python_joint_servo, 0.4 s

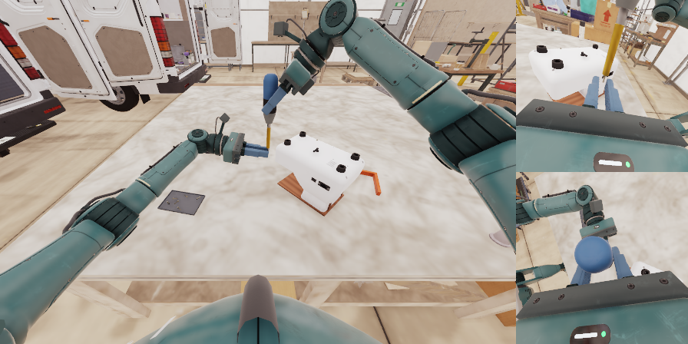R joints 95 22 -63 68 102 -85 -28, 569 -27 364, 12 60 -79, 98 -21 -1, 36. L joints 59 17 -47 59 126 -70 102, 570 -21 221, -9 -99 -13, -100 9 0, 12. Torso joints 343. Base. Head 0 40. Camera 115 0 521, 77 0 -64, 0 -100 0
right.servo_j([1.650, 0.383, -1.104, 1.192, 1.782, -1.490, -0.488])
right.gripper.move(0.036)
left.servo_j([1.031, 0.294, -0.814, 1.024, 2.196, -1.225, 1.783])
left.gripper.move(0.012)
torso.move(0.343)
base.move(0.000, 0.000, 0.000)
head.move(0.001, 0.698)

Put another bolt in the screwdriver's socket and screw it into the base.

right.servo_j([1.656, 0.379, -1.102, 1.185, 1.784, -1.495, -0.488])
right.gripper.move(0.026)
left.servo_j([1.030, 0.303, -0.810, 1.033, 2.198, -1.228, 1.788])
left.gripper.move(0.013)
